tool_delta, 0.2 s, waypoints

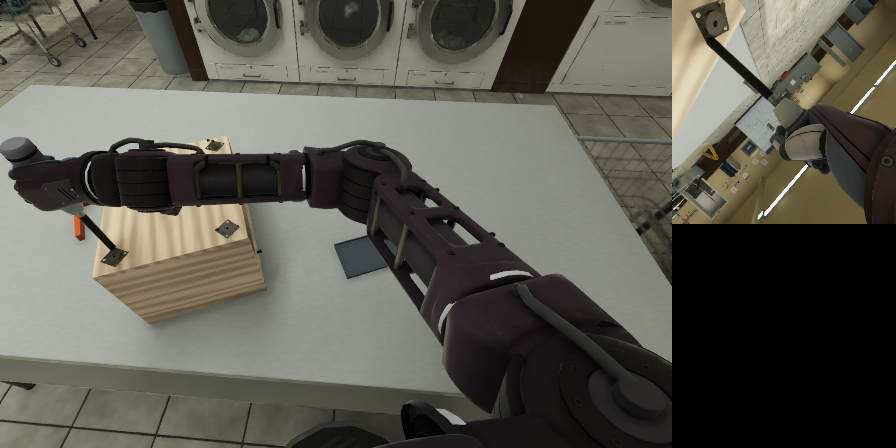R -395 297 335, -65 10 76, -74 14 -65, 0, tips 29 53 86, 16 30 59, 5 29 59, -8 26 55, -18 25 54. Base. Head -26 51. Camera 632, 0 78 62, 100 0 0

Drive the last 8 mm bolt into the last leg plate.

R503500500500500500500t499502499i501509487m500509491r498510490l500509486 B500500500 E501500
